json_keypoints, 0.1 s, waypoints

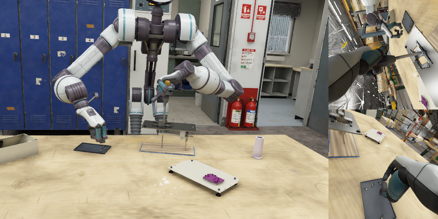R 669 -336 46, -6 11 -99, 85 52 0, 0, tips 24 46 133, 27 71 135, 9 55 93. L 674 -16 269, 91 2 -41, -6 99 -8, 0, tips 84 -118 98, 31 -40 85, 7 -41 73. Base. Camera 1966 -312 532, -95 20 -24, 19 98 6
{"right": {"points": [676.3, -349.5, 165.3, 660.2, -341.5, 46.2, 677.3, -331.1, 46.3], "thumb": [24.2, 45.6, 133.0], "index": [27.0, 71.0, 135.2], "middle": [8.8, 54.6, 92.6]}, "left": {"points": [564.2, -19.1, 318.2, 672.9, -6.2, 268.0, 674.2, -26.1, 269.6], "thumb": [84.3, -118.0, 97.6], "index": [31.3, -40.2, 85.0], "middle": [7.3, -41.4, 73.1]}, "base": [0.0, 0.0, 0.000]}

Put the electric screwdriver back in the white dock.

{"right": {"points": [676.7, -349.7, 165.3, 659.6, -341.2, 46.4, 676.8, -330.9, 46.4], "thumb": [23.8, 45.6, 133.2], "index": [26.9, 70.3, 135.0], "middle": [8.8, 54.6, 92.0]}, "left": {"points": [564.1, -19.4, 317.9, 672.8, -6.8, 267.5, 674.1, -26.7, 269.2], "thumb": [83.3, -118.1, 98.5], "index": [30.9, -42.0, 80.0], "middle": [7.5, -47.0, 69.8]}, "base": [0.6, -0.1, 0.000]}
